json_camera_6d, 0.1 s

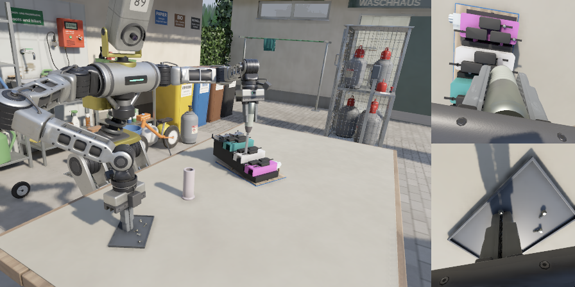R -253 236 843, -3 95 30, 50 -25 83, 2. L 141 -99 1198, 3 98 18, -85 11 -51, 34. Base. Camera 526, 7 -94 -32
{"right": {"position": [-0.253, 0.236, 0.843], "rotation": [-0.866, -0.170, 0.470, 0.499, -0.247, 0.831], "gripper": 0.002}, "left": {"position": [0.141, -0.099, 1.198], "rotation": [0.519, 0.138, -0.843, -0.854, 0.113, -0.508], "gripper": 0.034}, "base": [0.000, 0.000, 0.000]}

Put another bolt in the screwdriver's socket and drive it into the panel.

{"right": {"position": [-0.253, 0.237, 0.843], "rotation": [-0.866, -0.168, 0.471, 0.500, -0.247, 0.830], "gripper": 0.000}, "left": {"position": [0.141, -0.097, 1.198], "rotation": [0.520, 0.136, -0.843, -0.854, 0.109, -0.509], "gripper": 0.024}, "base": [0.000, 0.000, 0.000]}
